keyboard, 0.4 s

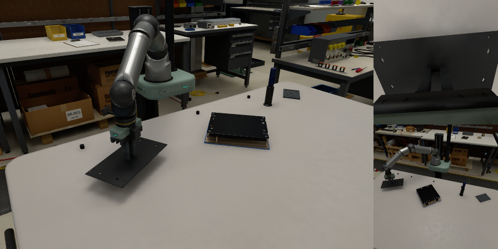R -193 509 761, 0 100 1, 43 -1 90, 18. Base. Camera 576, 0 46 89, 100 -1 0

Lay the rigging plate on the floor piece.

> d65 r20 w53 e27 x18
